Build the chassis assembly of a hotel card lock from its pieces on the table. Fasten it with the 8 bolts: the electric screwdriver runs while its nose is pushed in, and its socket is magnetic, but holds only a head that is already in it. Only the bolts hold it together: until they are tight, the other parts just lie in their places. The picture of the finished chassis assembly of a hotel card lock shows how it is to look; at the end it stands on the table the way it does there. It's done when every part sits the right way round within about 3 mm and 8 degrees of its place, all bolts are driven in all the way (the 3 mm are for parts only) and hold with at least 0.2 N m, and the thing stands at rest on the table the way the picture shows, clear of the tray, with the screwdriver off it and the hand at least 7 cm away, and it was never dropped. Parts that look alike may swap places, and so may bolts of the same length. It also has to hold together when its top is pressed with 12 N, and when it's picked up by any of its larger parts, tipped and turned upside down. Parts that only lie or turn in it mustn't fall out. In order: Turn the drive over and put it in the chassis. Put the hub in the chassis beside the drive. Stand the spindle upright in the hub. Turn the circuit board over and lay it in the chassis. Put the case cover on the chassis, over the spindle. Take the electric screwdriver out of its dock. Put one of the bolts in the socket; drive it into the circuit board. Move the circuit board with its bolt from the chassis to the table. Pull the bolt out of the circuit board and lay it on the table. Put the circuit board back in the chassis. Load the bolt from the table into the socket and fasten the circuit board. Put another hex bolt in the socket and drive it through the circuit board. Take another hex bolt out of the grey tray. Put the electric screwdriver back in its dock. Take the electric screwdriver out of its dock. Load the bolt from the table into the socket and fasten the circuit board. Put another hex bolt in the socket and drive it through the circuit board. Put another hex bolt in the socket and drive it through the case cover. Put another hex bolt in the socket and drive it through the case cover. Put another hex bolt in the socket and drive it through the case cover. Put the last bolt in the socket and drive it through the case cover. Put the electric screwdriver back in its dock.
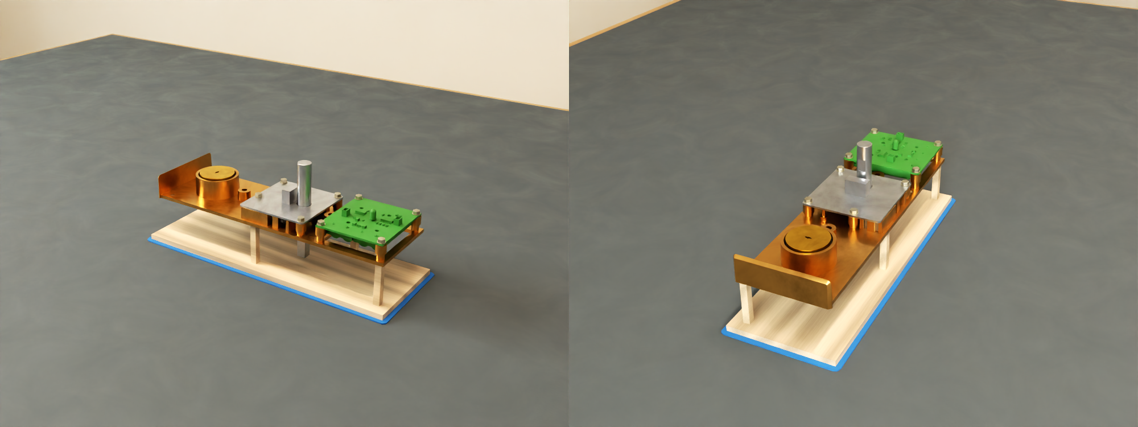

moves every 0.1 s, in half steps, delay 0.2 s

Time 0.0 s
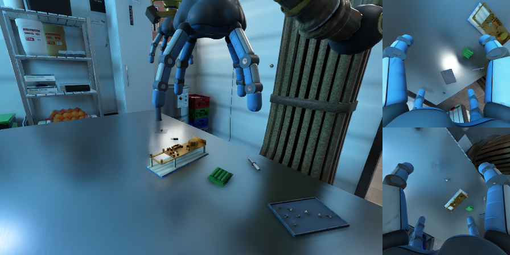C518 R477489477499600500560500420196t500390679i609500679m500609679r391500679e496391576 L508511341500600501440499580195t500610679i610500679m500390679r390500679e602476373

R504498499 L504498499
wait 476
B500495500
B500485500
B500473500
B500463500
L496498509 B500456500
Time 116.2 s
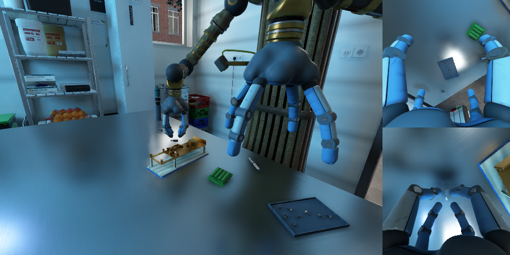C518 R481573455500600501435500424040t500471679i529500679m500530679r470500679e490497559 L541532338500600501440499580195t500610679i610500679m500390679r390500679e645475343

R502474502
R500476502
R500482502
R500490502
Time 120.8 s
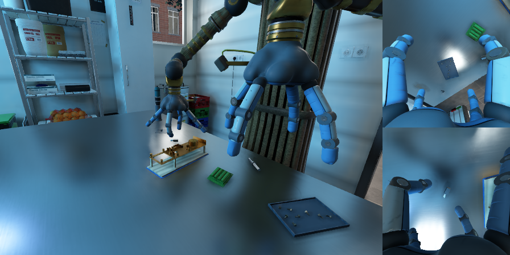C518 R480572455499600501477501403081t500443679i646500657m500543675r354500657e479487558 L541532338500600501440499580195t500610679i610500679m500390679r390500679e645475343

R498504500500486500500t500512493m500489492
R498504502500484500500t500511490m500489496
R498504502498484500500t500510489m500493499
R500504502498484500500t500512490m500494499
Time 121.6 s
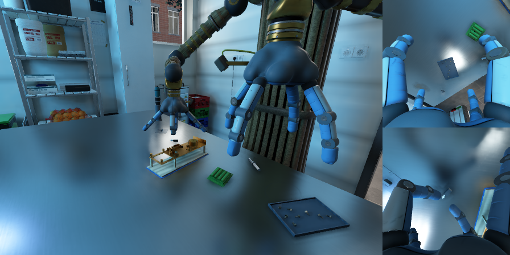C518 R479575455499600501501501400032t500472663i646500657m500524663r354500657e476484557 L541532338500600501440499580195t500610679i610500679m500390679r390500679e645475343

R500512500t500499500m500499500
R500512500500498500500t500498498i498500501m500496498r502500501
R502508502t500500497i495500504m500492496r505500504
Rt500505496i493500506m500489494r507500506
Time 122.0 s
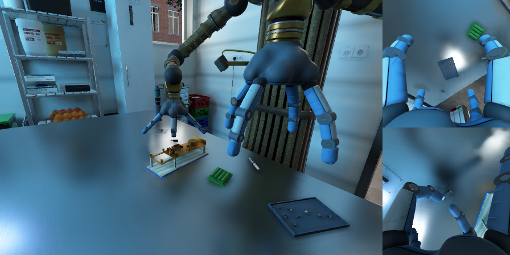C518 R479578454499600501505501400029t500473663i646500658m500522662r354500658e475483556 L541532338500600501440499580195t500610679i610500679m500390679r390500679e645476343

Rt500508495i492500506m500487491r508500506
Rt500505497i492500506m500492494r508500506
Rt500499504i507500494m500511506r493500494
Rm500514509
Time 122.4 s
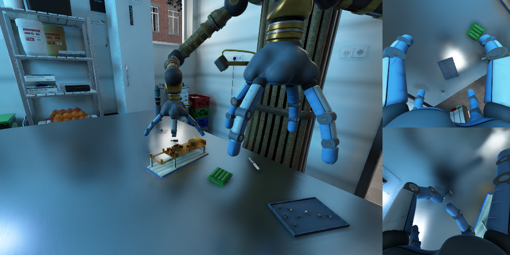C518 R479578454499600501505501400009t500480657i636500665m500509654r364500665e475483556 L541532338500600501440499580195t500610679i610500679m500390679r390500679e645476343

hold
hold
hold
hold
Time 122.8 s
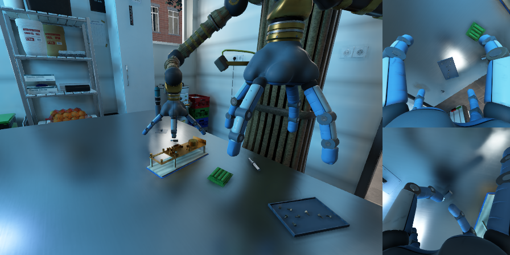C518 R479578454499600501505501400026t500477663i646500657m500523663r354500657e475483556 L541532338500600501440499580195t500610679i610500679m500390679r390500679e645476343

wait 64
R500504502
R500510502
R502516502
R500520502498502500500
R500518502
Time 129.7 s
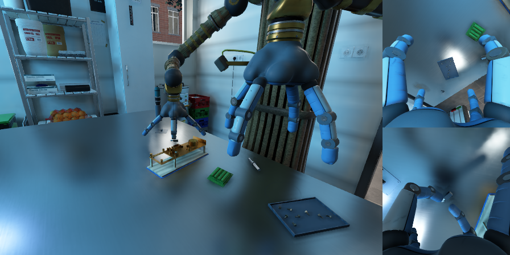C518 R479580454500600501505501400026t500477663i646500657m500523663r354500657e476484556 L541532338500600501440499580195t500610679i610500679m500390679r390500679e645476343

R500512502
R502506502
R502504502
hold
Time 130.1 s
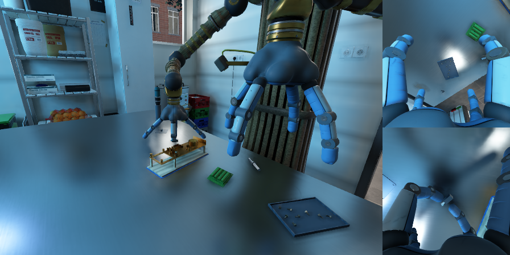C518 R479583454499600500504500400026t500477663i646500657m500523663r354500657e477486556 L541532338500600501440499580195t500610679i610500679m500390679r390500679e645476343

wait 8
Rt500505500m500495500
hold
Rt500505500m500495500
Rt500505500m500495500
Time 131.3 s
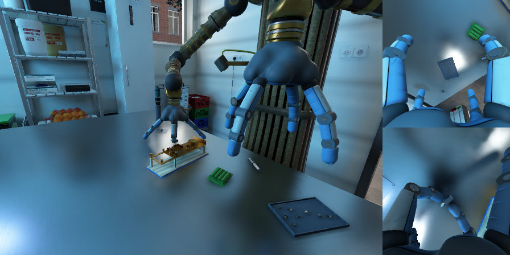C518 R479584454499600500504500400022t500480663i646500657m500521663r354500657e477486556 L541532338500600501440499580195t500610679i610500679m500390679r390500679e645476343

Rt500505500m500495500
Rt500505500m500495500
Rt500505500m500495500
Rt500505500m500495500
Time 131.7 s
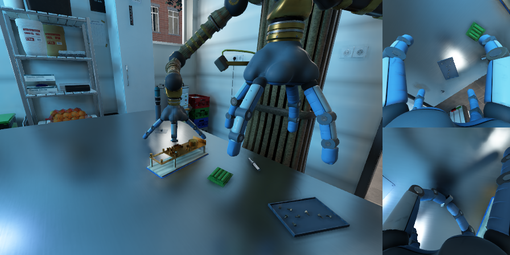C518 R479584454499600500504500400009t500486663i646500657m500515663r354500657e477486556 L541532338500600501440499580195t500610679i610500679m500390679r390500679e645476343

Rt500501499i499500501m500498498r501500501
Rt500501497i494500505m500496496r506500505
Ri493500506r507500506
Ri492500506r508500506
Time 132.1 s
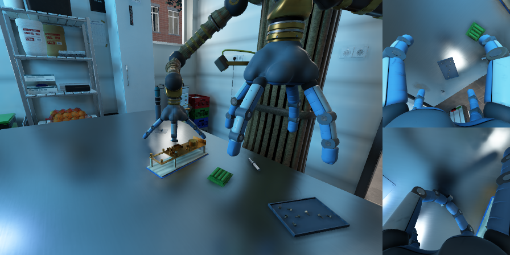C518 R479583454499600500504500400005t500488663i646500658m500513664r354500658e477486556 L541532338500600501440499580195t500610679i610500679m500390679r390500679e645476343

R500500502t500502499i492500506m500498498r508500506
Ri492500505r508500505
Ri493500505r507500505
hold
